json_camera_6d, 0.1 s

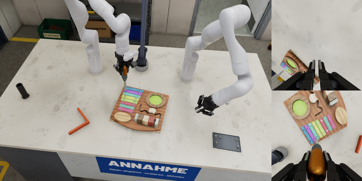R -67 -116 1266, 1 67 75, -72 52 -45, 34. L 367 109 1255, -44 42 79, 40 88 -24, 8. Camera 1103, 0 -66 -75
{"right": {"position": [-0.067, -0.116, 1.266], "rotation": [0.691, 0.533, -0.489, -0.723, 0.522, -0.452], "gripper": 0.034}, "left": {"position": [0.367, 0.109, 1.255], "rotation": [0.803, -0.214, 0.557, 0.405, 0.881, -0.245], "gripper": 0.008}}

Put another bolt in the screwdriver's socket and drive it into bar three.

{"right": {"position": [-0.067, -0.116, 1.265], "rotation": [0.690, 0.533, -0.489, -0.723, 0.523, -0.451], "gripper": 0.000}, "left": {"position": [0.384, 0.129, 1.240], "rotation": [0.762, -0.345, 0.548, 0.535, 0.813, -0.232], "gripper": 0.009}}
